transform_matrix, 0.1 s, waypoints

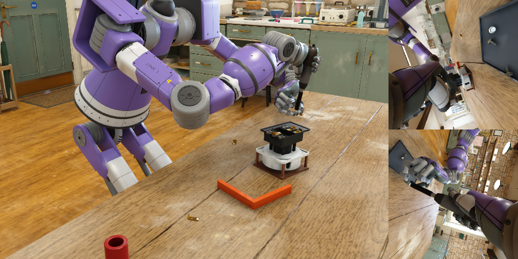R 545 211 999, 71 54 -44, -59 81 4, 0, tips 65 96 79, 21 36 80, 5 32 72, -11 30 66. L 481 195 859, 76 -55 -34, 57 82 -3, 0, tips 18 -40 107, 19 -52 108, 7 -45 63, -10 -43 56. Base. Camera 883 -948 1254, -53 77 -36, 82 57 0
right matrix: -0.379 -0.590 0.713 0.545 -0.231 0.807 0.544 0.211 -0.896 0.041 -0.443 0.999; gripper: 0.000; thumb: 0.065 0.096 0.079; index: 0.021 0.036 0.080; middle: 0.005 0.032 0.072; ring: -0.011 0.030 0.066
left matrix: -0.296 0.574 0.764 0.481 0.177 0.819 -0.546 0.195 -0.939 -0.026 -0.344 0.859; gripper: 0.000; thumb: 0.018 -0.040 0.107; index: 0.019 -0.052 0.108; middle: 0.007 -0.045 0.063; ring: -0.010 -0.043 0.056
base: 0.000 0.000 0.000

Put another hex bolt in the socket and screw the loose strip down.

right matrix: -0.398 -0.548 0.736 0.546 -0.221 0.835 0.503 0.209 -0.890 0.038 -0.454 0.999; thumb: 0.064 0.096 0.080; index: 0.021 0.036 0.078; middle: 0.005 0.033 0.069; ring: -0.011 0.032 0.063
left matrix: -0.270 0.505 0.820 0.480 0.149 0.863 -0.482 0.195 -0.951 -0.008 -0.309 0.860; thumb: 0.020 -0.059 0.094; index: 0.024 -0.032 0.090; middle: 0.007 -0.044 0.064
